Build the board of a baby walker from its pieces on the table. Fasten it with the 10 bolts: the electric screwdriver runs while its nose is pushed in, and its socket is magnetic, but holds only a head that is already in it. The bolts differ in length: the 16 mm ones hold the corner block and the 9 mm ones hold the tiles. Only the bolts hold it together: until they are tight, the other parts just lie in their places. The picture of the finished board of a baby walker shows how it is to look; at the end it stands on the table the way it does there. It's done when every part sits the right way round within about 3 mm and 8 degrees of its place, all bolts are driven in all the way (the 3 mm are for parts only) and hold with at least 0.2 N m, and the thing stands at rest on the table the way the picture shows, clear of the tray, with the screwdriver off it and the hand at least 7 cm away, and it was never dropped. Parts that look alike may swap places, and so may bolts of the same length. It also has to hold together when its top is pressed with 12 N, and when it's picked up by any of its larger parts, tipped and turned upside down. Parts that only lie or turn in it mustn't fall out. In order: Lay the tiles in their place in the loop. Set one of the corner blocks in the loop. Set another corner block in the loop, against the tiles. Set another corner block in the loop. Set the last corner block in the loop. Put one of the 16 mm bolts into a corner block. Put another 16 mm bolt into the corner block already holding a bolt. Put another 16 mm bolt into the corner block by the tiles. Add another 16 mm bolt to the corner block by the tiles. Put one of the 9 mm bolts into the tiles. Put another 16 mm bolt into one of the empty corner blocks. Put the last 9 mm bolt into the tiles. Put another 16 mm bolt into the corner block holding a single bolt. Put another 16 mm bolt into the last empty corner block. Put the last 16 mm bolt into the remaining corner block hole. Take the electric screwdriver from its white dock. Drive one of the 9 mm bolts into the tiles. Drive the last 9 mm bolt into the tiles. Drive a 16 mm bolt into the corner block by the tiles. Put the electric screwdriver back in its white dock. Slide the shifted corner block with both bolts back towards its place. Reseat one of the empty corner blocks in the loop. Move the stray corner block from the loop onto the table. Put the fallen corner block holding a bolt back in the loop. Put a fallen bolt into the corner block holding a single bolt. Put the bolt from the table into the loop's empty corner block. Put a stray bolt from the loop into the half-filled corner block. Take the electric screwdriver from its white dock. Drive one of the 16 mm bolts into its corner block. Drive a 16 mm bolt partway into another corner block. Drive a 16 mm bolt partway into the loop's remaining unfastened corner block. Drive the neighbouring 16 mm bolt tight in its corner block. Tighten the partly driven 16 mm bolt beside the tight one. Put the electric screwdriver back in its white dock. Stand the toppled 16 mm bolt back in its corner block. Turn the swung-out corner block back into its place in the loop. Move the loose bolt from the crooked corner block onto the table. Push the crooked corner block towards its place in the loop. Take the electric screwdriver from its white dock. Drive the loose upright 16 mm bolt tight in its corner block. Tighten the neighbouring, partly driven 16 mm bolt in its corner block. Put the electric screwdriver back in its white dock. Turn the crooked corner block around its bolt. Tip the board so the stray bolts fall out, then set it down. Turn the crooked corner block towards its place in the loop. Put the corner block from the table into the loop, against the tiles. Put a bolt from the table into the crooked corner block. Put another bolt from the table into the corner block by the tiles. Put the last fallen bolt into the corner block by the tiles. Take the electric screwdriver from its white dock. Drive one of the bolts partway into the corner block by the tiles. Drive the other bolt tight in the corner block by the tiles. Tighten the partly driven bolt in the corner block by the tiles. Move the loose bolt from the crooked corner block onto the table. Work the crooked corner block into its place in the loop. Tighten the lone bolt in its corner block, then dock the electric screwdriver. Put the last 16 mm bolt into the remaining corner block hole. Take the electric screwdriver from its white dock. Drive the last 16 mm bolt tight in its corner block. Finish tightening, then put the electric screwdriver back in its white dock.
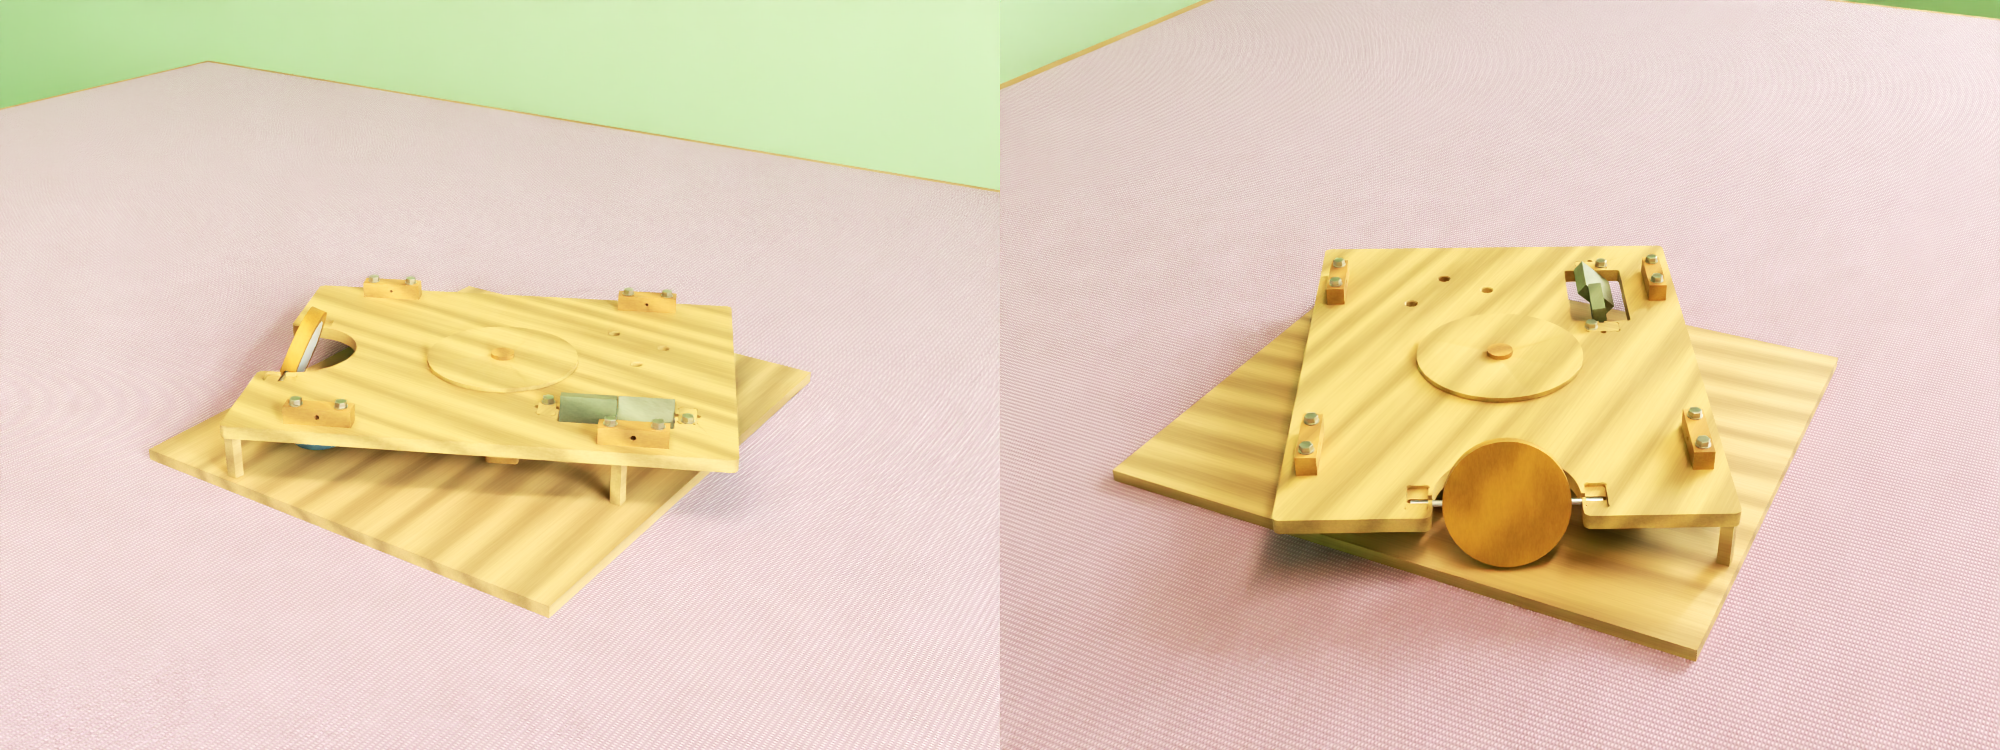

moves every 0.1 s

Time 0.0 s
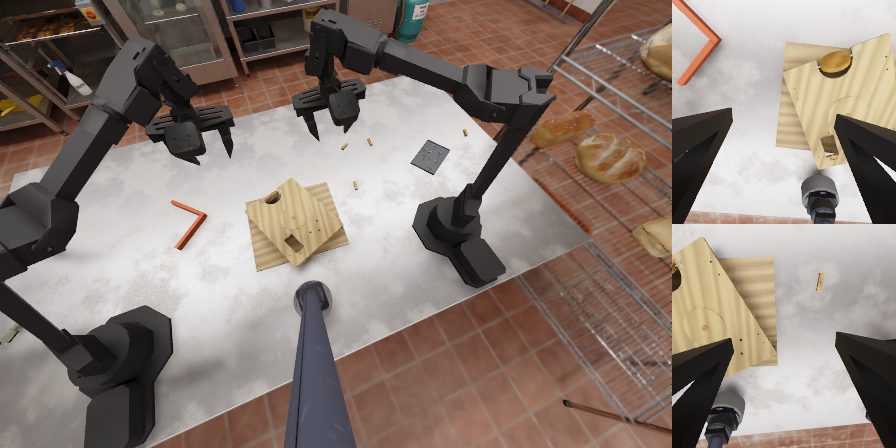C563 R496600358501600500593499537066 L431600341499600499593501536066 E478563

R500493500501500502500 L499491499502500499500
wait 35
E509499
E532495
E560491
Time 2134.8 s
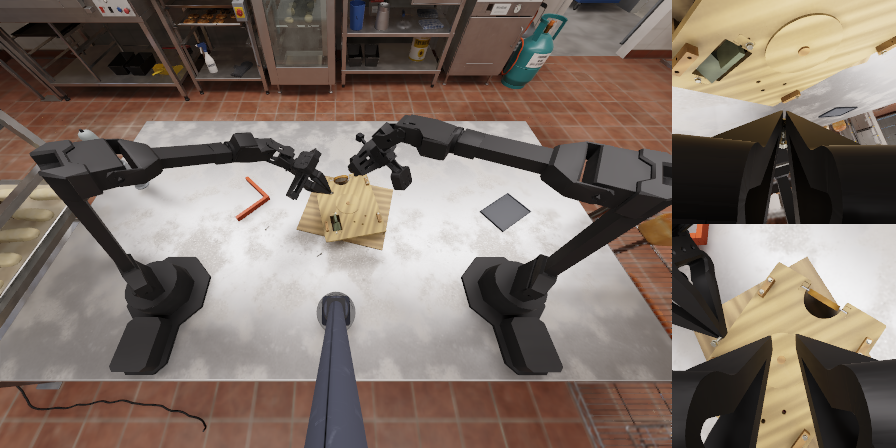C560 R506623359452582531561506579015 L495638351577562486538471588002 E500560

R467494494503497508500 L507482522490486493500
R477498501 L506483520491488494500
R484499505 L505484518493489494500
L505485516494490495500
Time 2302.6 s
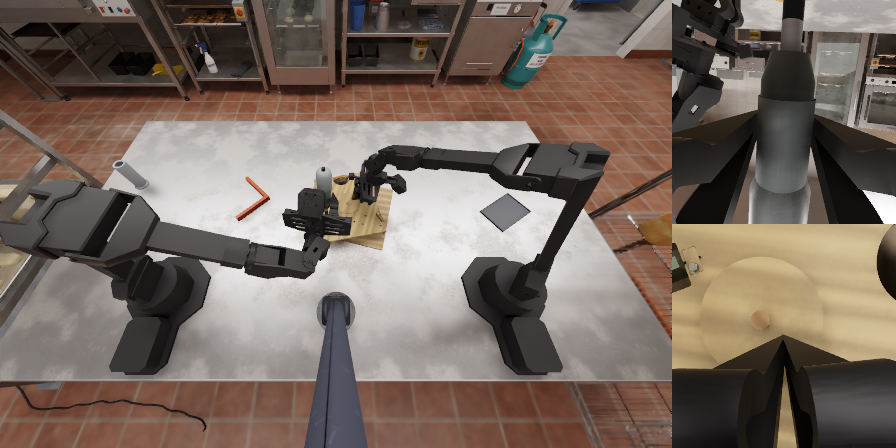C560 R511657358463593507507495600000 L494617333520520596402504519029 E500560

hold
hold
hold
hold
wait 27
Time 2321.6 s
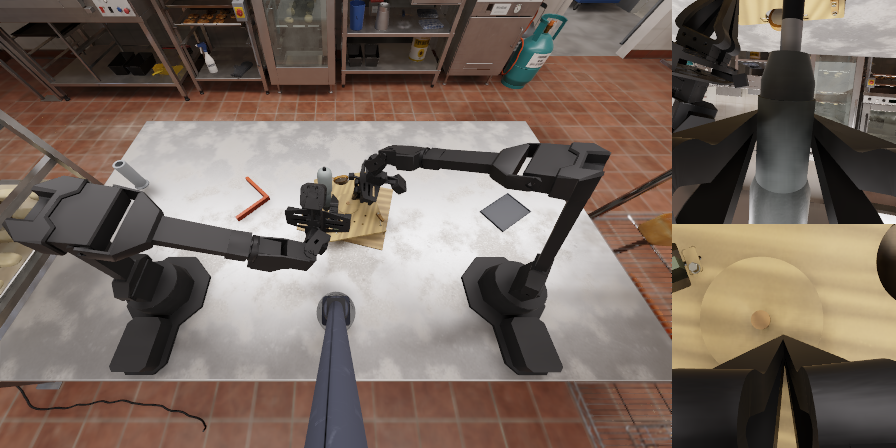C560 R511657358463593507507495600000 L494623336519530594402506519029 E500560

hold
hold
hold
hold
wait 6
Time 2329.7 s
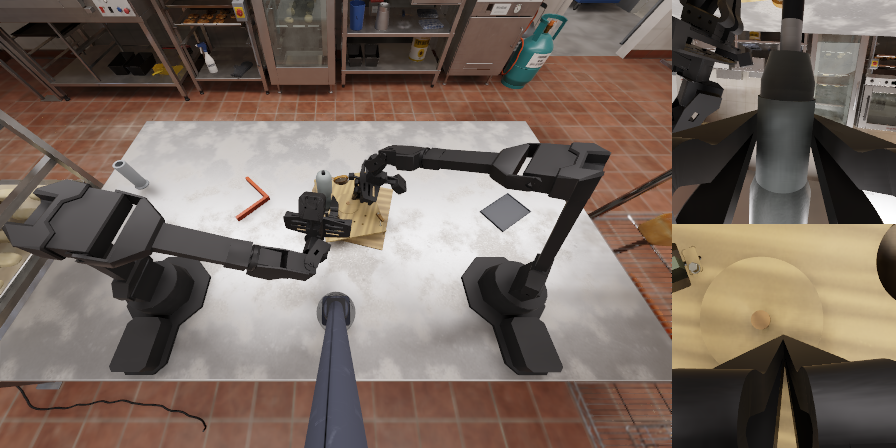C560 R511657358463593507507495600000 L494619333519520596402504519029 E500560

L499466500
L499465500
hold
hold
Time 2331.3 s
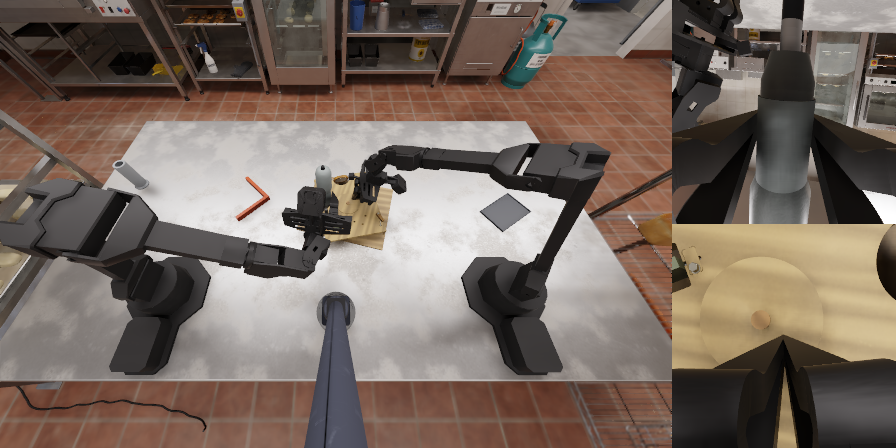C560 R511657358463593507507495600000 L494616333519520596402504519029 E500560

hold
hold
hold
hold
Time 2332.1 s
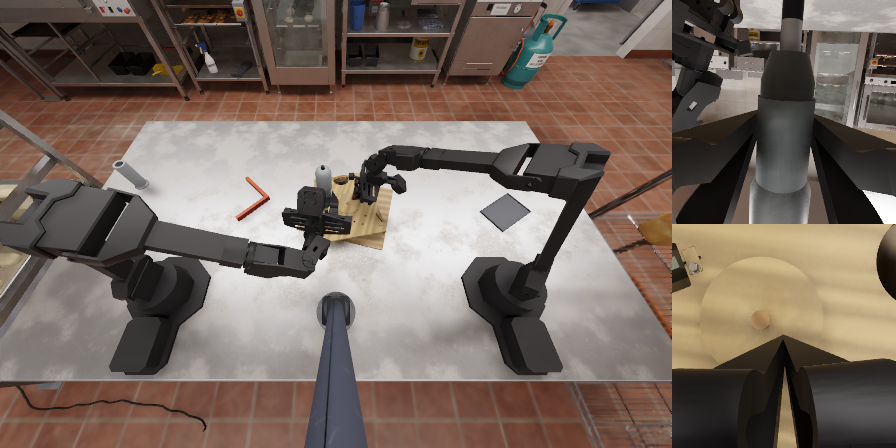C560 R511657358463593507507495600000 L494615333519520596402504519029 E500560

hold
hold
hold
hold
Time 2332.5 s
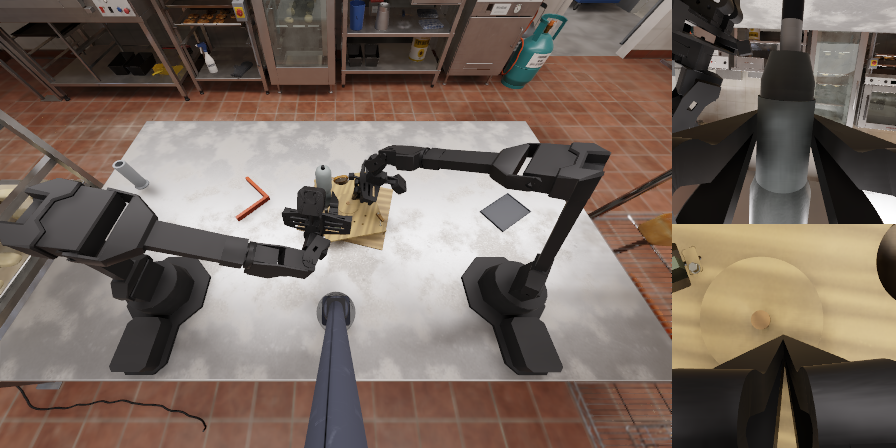C560 R511657358463593507507495600000 L494615333519520596402504519029 E500560

hold
hold
hold
hold
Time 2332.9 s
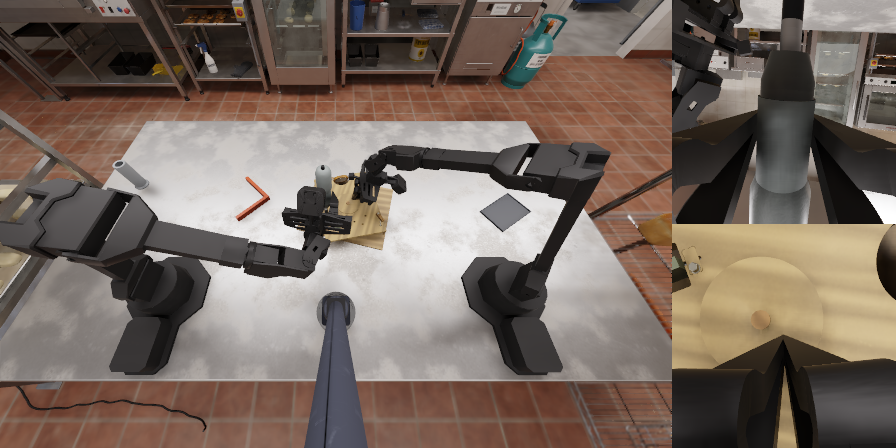C560 R511657358463593507507495600000 L494615333519520596402504519029 E500560

hold
hold
hold
hold
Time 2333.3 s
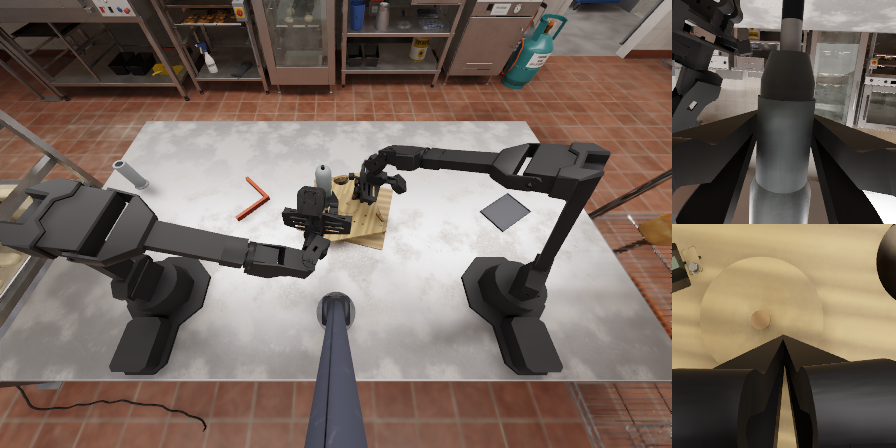C560 R511657358463593507507495600000 L494615333519520596402504519029 E500560

hold
hold
hold
hold
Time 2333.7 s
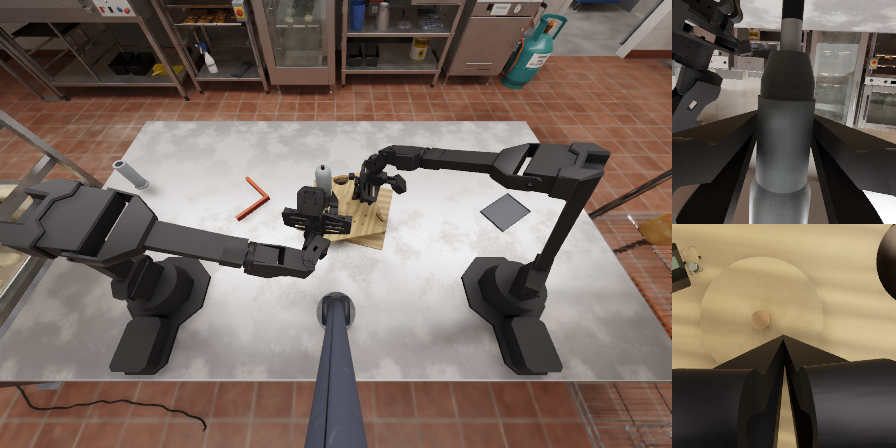C560 R511657358463593507507495600000 L494615333519520596402504519029 E500560

hold
hold
hold
hold
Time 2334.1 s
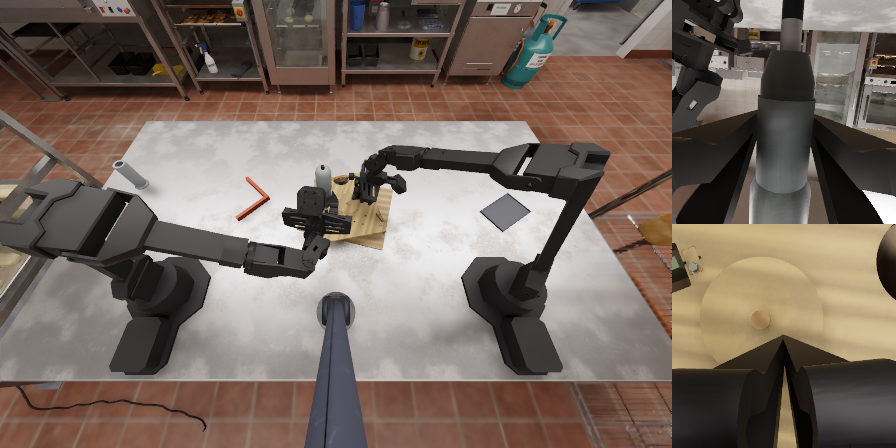C560 R511657358463593507507495600000 L494615333519520596402504519029 E500560

hold
hold
hold
hold
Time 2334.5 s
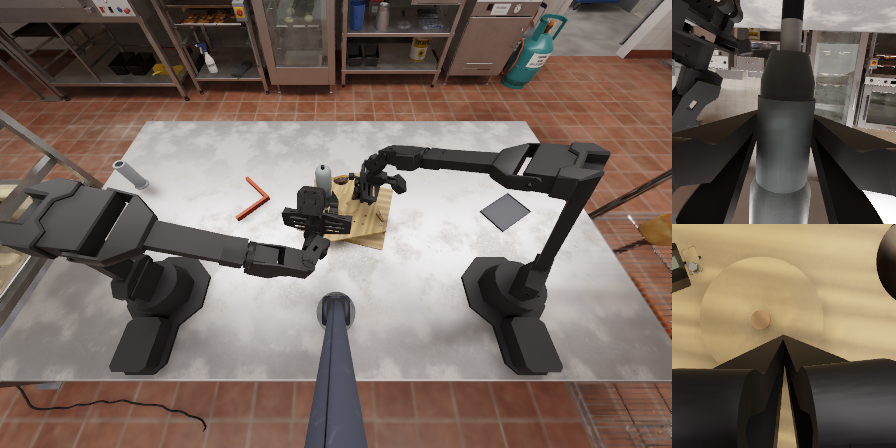C560 R511657358463593507507495600000 L494615333519520596402504519029 E500560

hold
hold
hold
hold
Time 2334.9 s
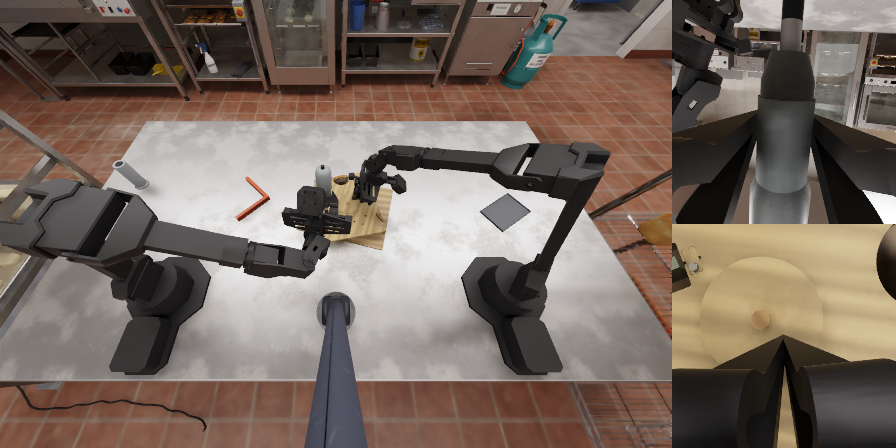C560 R511657358463593507507495600000 L494615333519520596402504519029 E500560

hold
hold
hold
hold
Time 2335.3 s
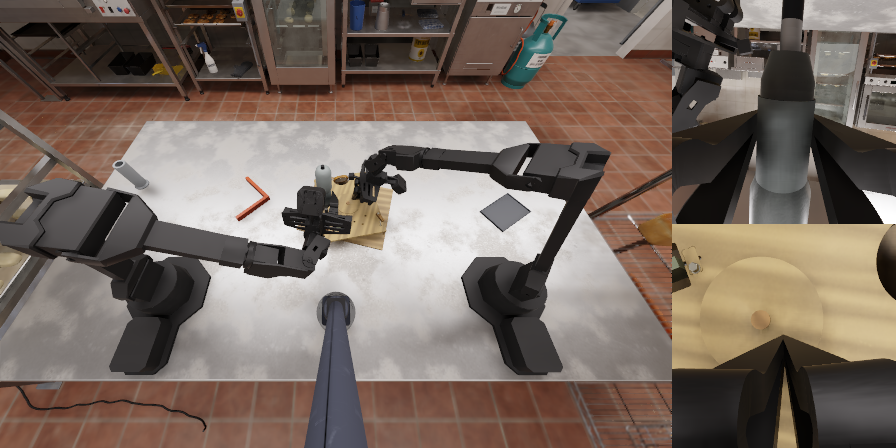C560 R511657358463593507507495600000 L494615333519520596402504519029 E500560

hold
hold
hold
hold
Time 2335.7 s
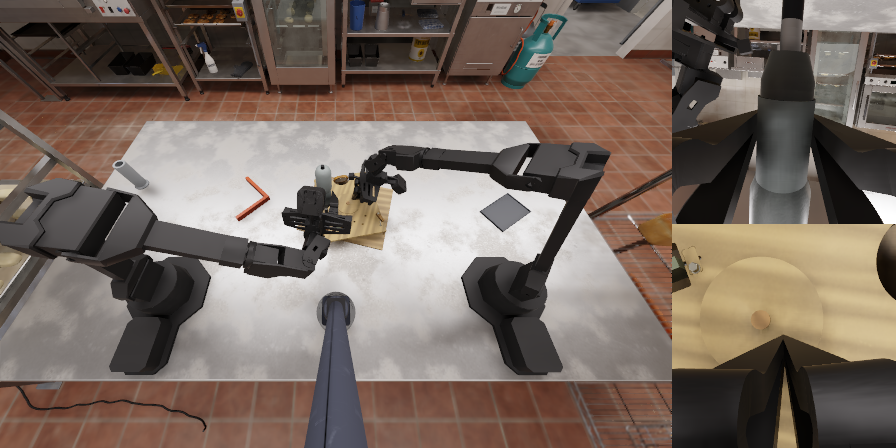C560 R511657358463593507507495600000 L494615333519520596402505519029 E500560

hold
hold
hold
hold
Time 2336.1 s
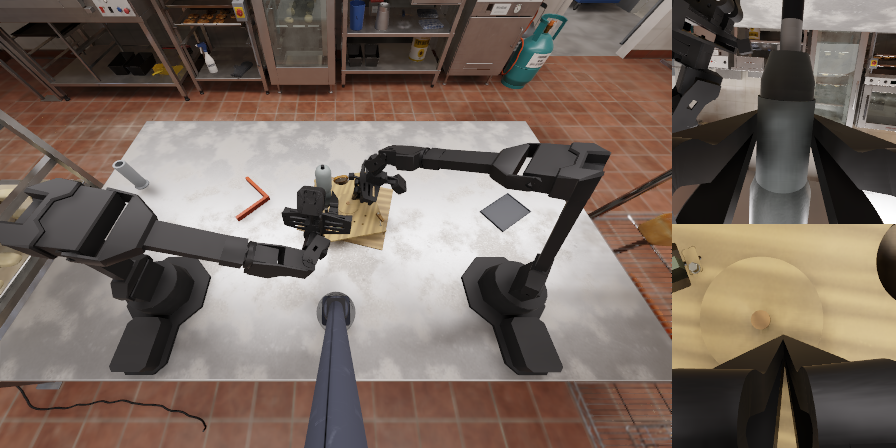C560 R511657358463593507507495600000 L494615333519520596402505519029 E500560

hold
hold
hold
hold
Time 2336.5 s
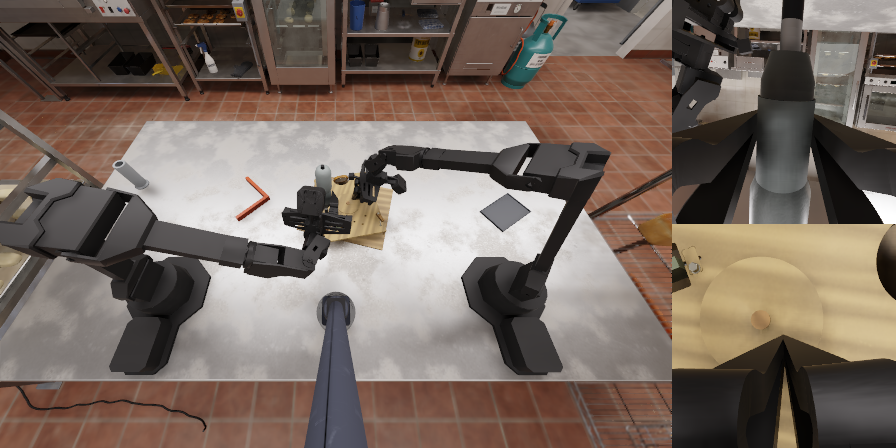C560 R511657358463593507507495600000 L494615333519520596402505519029 E500560

hold
hold
hold
hold
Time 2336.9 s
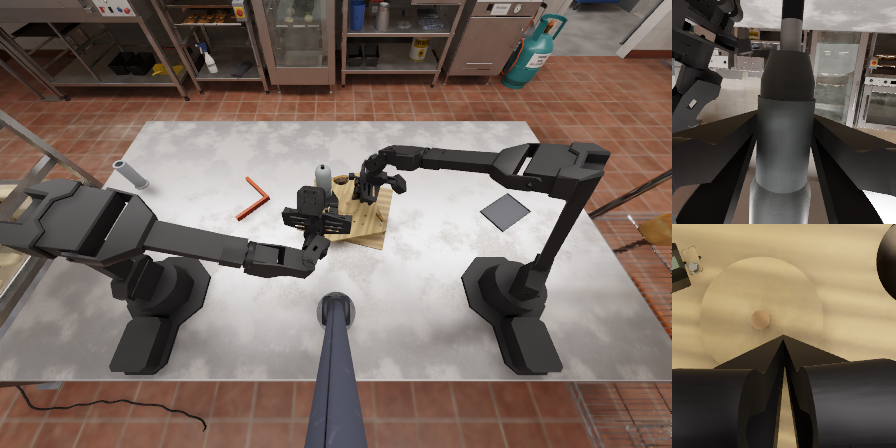C560 R511657358463593507507495600000 L494615333519520596402505519029 E500560

hold
hold
hold
hold
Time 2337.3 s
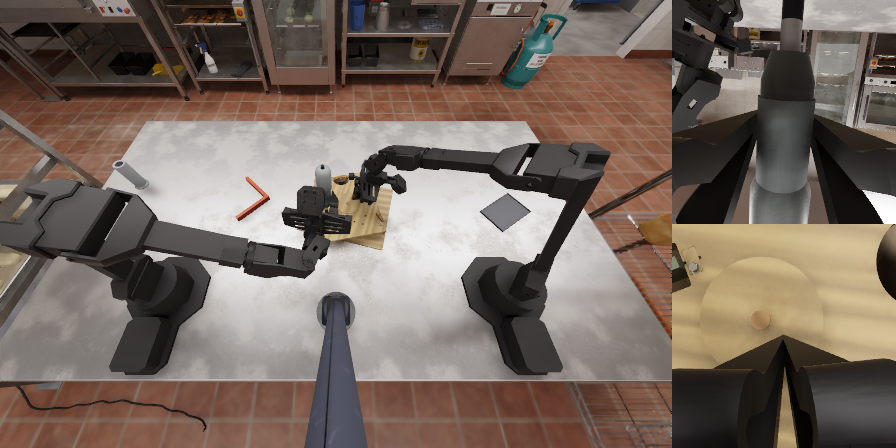C560 R511657358463593507507495600000 L494615333519520596402505519029 E500560

hold
hold
hold
hold
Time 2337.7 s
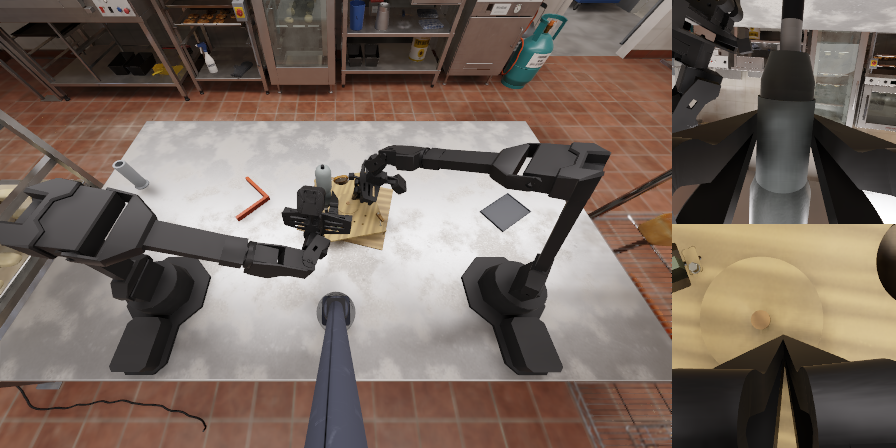C560 R511657358463593507507495600000 L494615333519520596402505519029 E500560

hold
hold
hold
hold
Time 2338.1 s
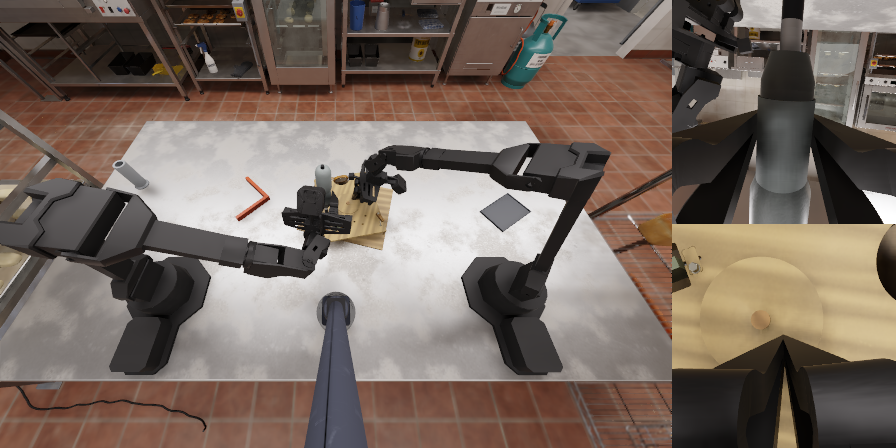C560 R511657358463593507507495600000 L494615333519520596402505519029 E500560

hold
L499478500
L499477503
L499475506
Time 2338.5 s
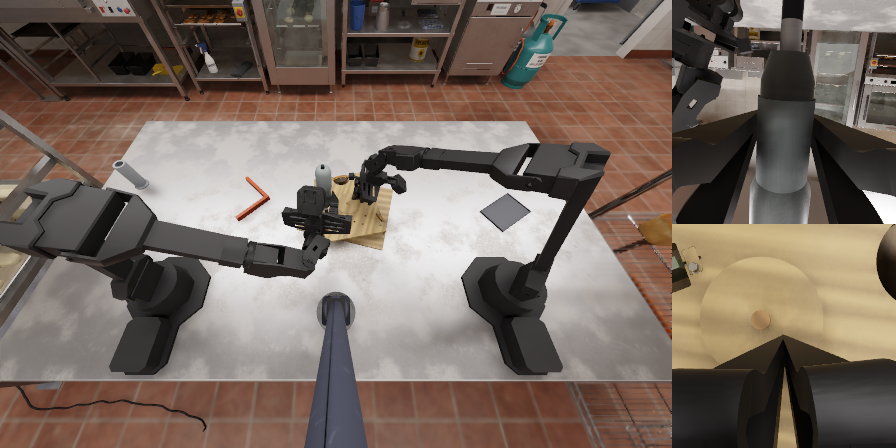C560 R511657358463593507507495600000 L494615333519520596402504519029 E500560

L498473512502501496500
L497473516502501496500
L497482517502501497500
L498493515502500498500
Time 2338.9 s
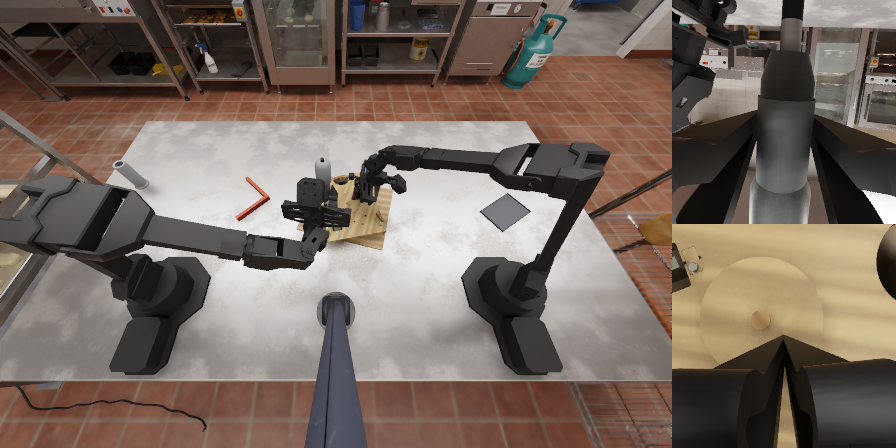C560 R511657358463593507507495600000 L493614337519520596402503519029 E500560

L499499509
L500500504502501498500
L501500501502501499500
hold
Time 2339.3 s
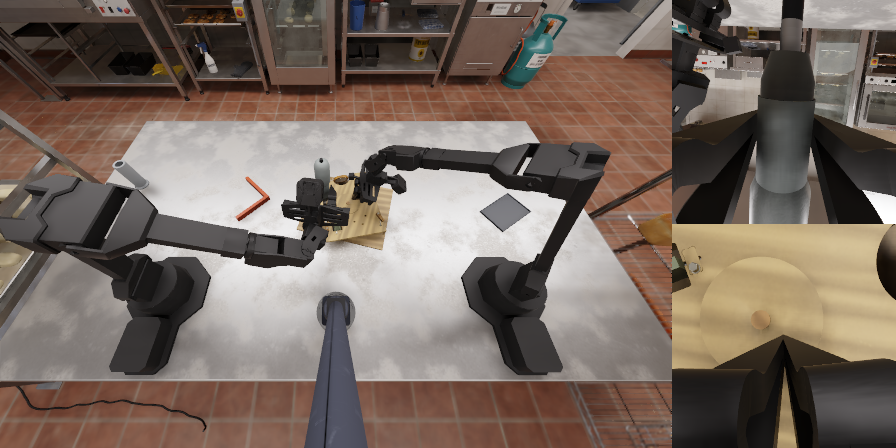C560 R511657358463593507507495600000 L492616338519520596402504519029 E500560

hold
L501492501
hold
hold
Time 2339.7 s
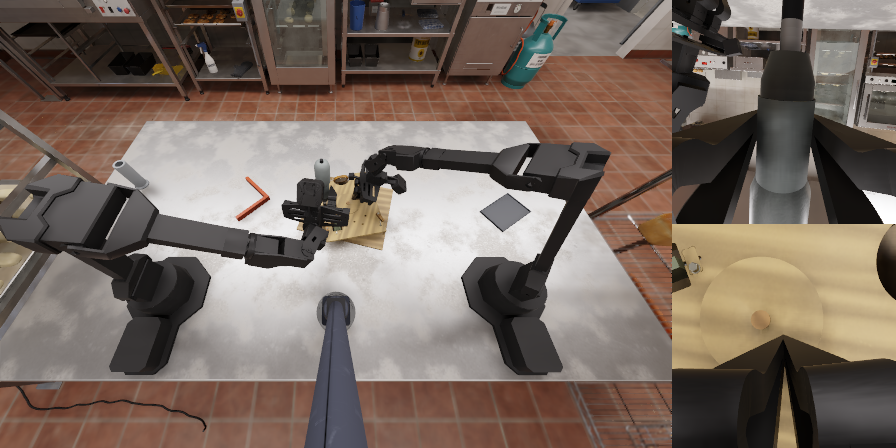C560 R511657358463593507507495600000 L493616338519520596402503519029 E500560

hold
hold
hold
hold
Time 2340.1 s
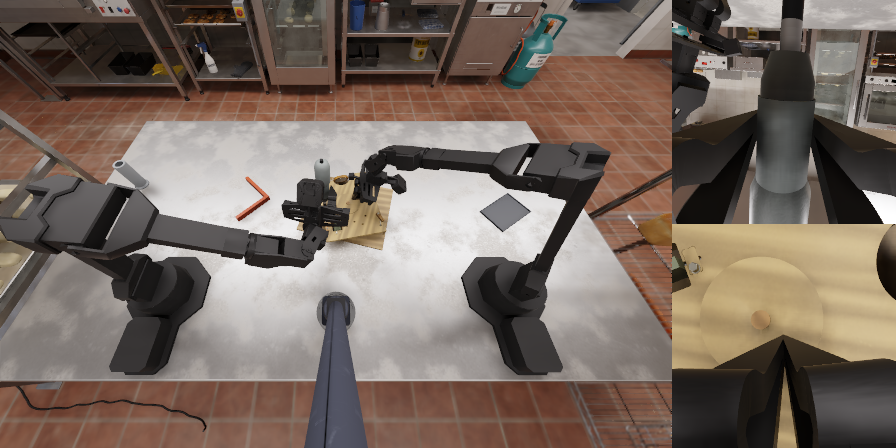C560 R511657358463593507507495600000 L492616338519520596402503519029 E500560

hold
hold
hold
hold
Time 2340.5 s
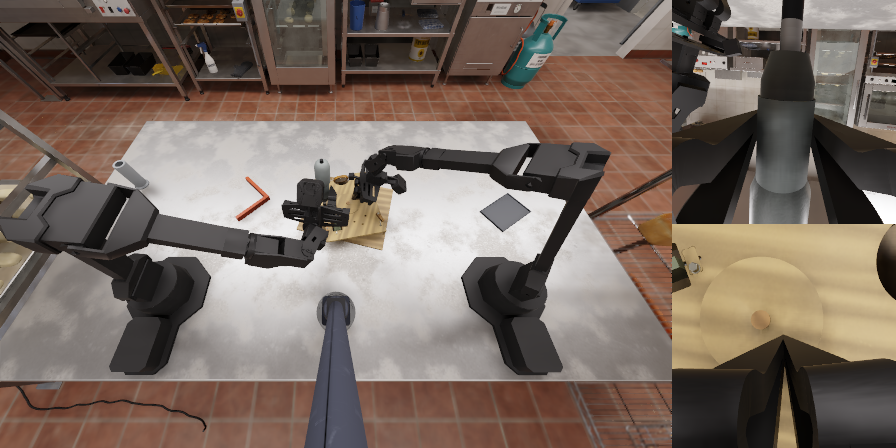C560 R511657358463593507507495600000 L492616338519520596402503519029 E500560

hold
hold
hold
hold
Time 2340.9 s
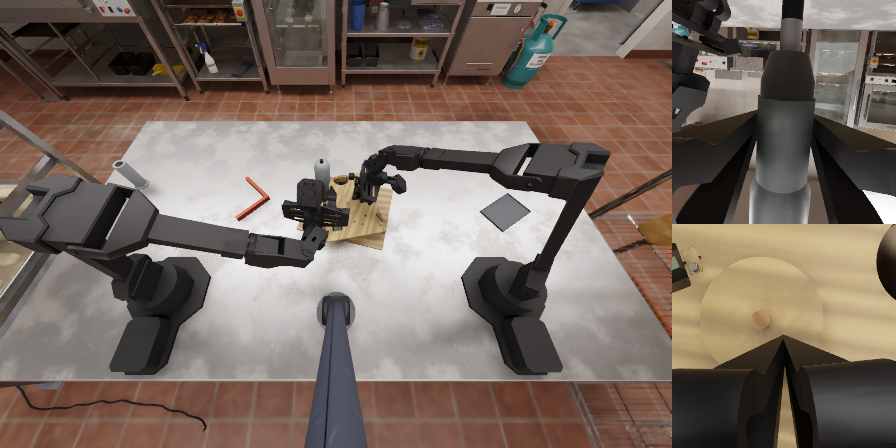C560 R511657358463593507507495600000 L492616338519520596402503519029 E500560

hold
hold
hold
hold
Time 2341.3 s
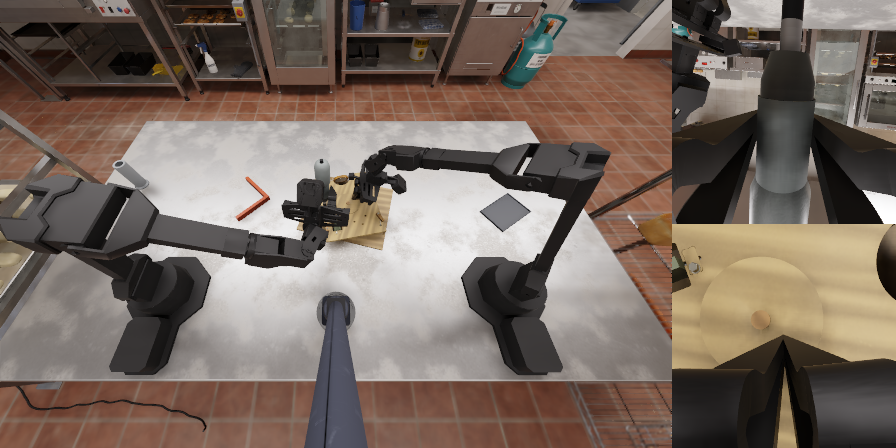C560 R511657358463593507507495600000 L492616338519520596402503519029 E500560

hold
hold
hold
hold
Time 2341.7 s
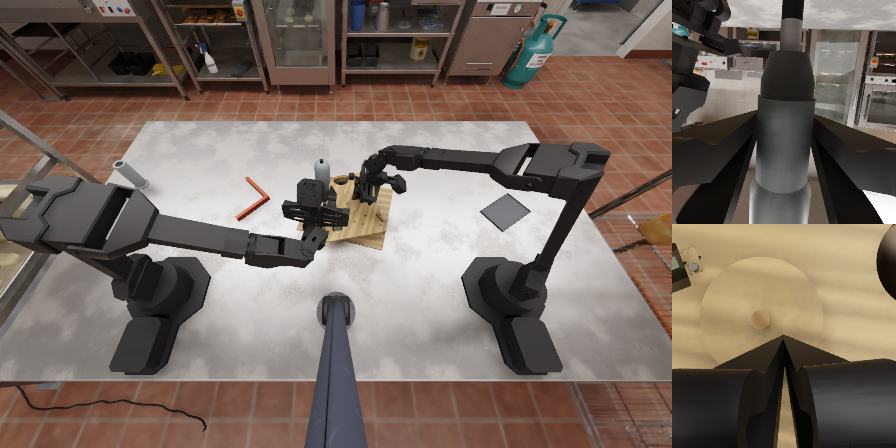C560 R511657358463593507507495600000 L492616338519520596402503519029 E500560

hold
hold
hold
hold
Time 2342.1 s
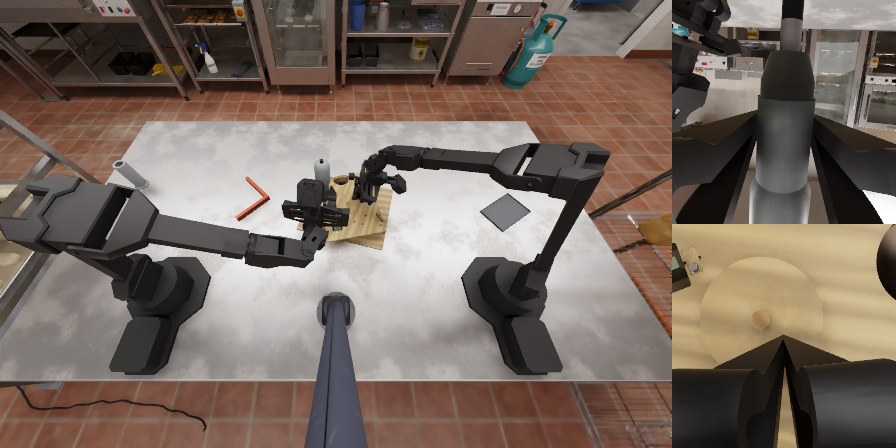C560 R511657358463593507507495600000 L492616338519520596402503519029 E500560

hold
hold
hold
hold
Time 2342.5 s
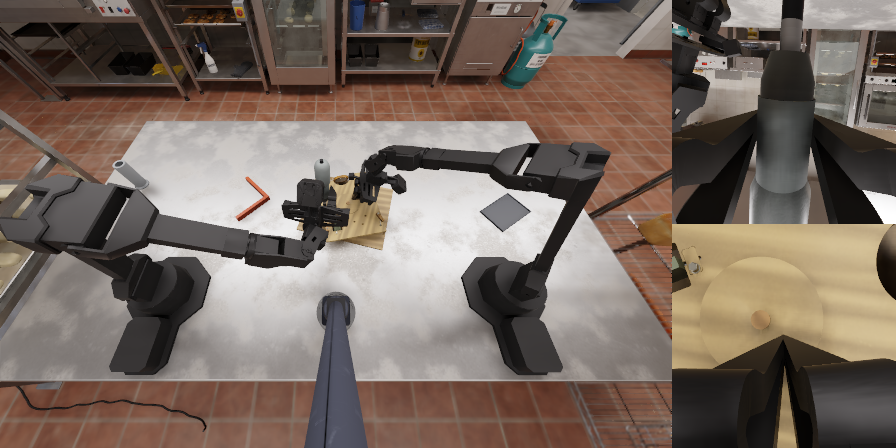C560 R511657358463593507507495600000 L492617338519520596402503519029 E500560

hold
hold
hold
hold
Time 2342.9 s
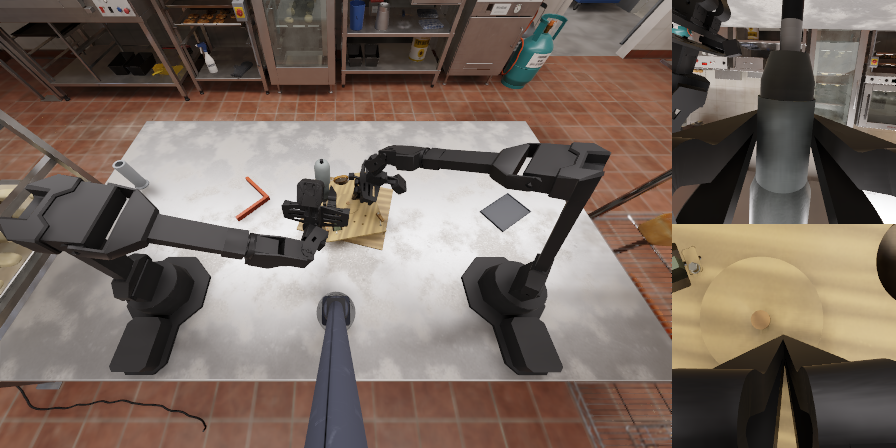C560 R511657358463593507507495600000 L492617338519520596402503519029 E500560

hold
hold
hold
hold
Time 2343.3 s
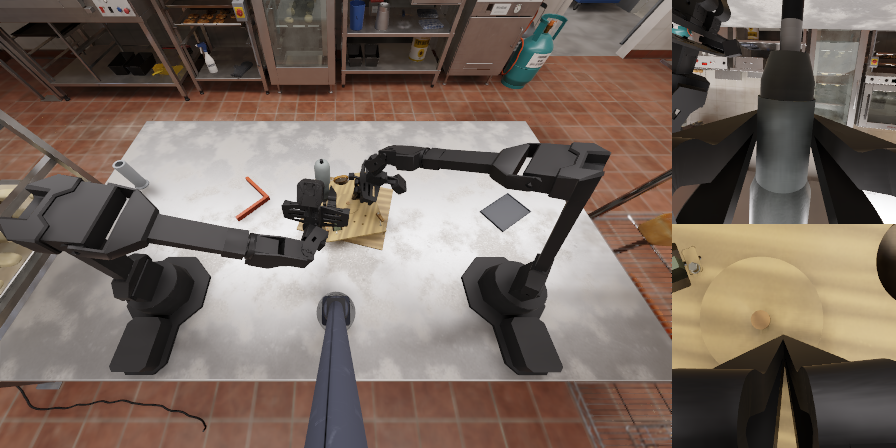C560 R511657358463593507507495600000 L492617338519520596402503519029 E500560

hold
hold
hold
hold
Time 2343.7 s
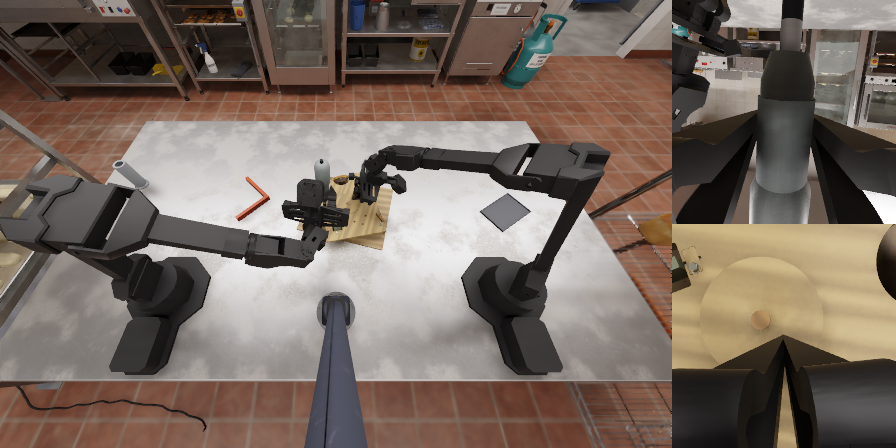C560 R511657358463593507507495600000 L492617338519520596402503519029 E500560

hold
hold
hold
hold
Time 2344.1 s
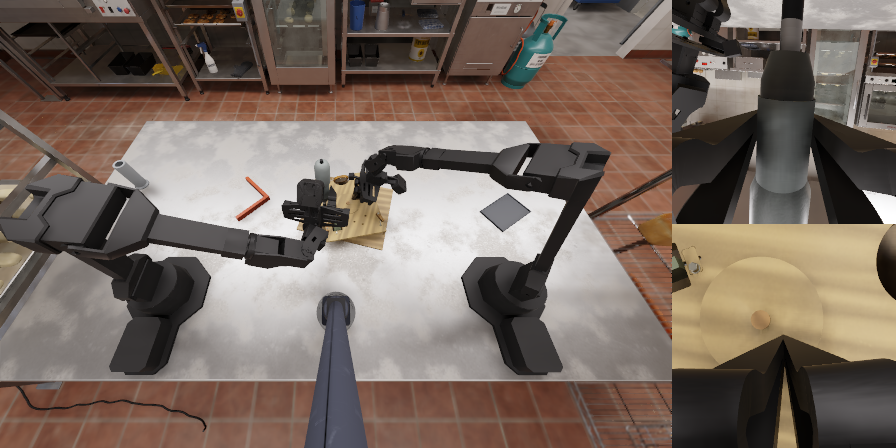C560 R511657358463593507507495600000 L492617338519520596402503519029 E500560

hold
hold
hold
hold
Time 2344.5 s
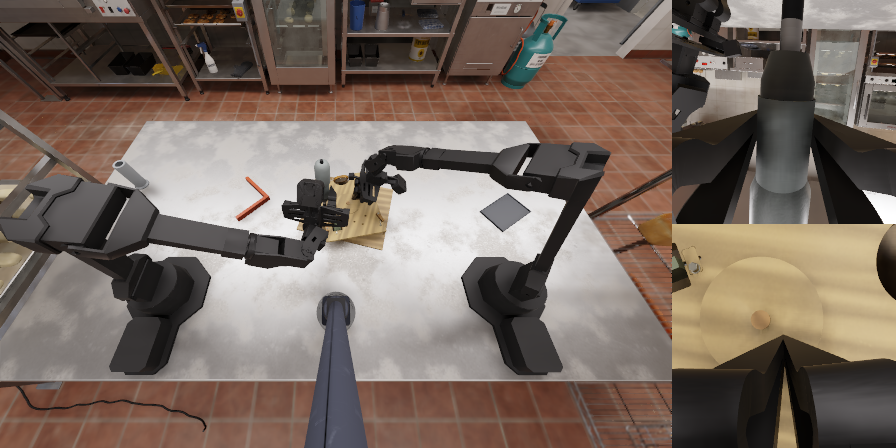C560 R511657358463593507507495600000 L492617338519520596402503519029 E500560

hold
hold
hold
hold
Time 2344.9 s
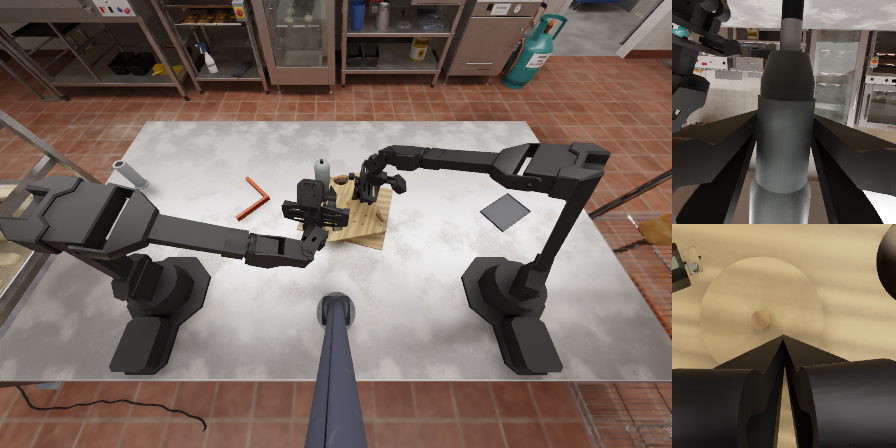C560 R511657358463593507507495600000 L492617338519520596402503519029 E500560

hold
hold
hold
hold
hold
